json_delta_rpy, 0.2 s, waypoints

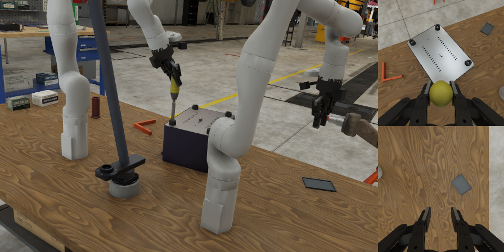R 420 -481 291, 0 0 -100, 98 -20 0, 40. L 291 39 340, 46 -20 -87, -40 -92 1, 34. Camera -730 -706 627, 79 51 -35, 57 -82 10

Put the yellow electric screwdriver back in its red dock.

{"right": {"position": {"x": 0.1, "y": -0.1, "z": 0.0}, "rotation": {"roll": 0.2, "pitch": 0.2, "yaw": 0.0}}, "left": {"position": {"x": -0.3, "y": 0.1, "z": 2.0}, "rotation": {"roll": 0.1, "pitch": 0.0, "yaw": 0.0}, "grip": 0.01}}
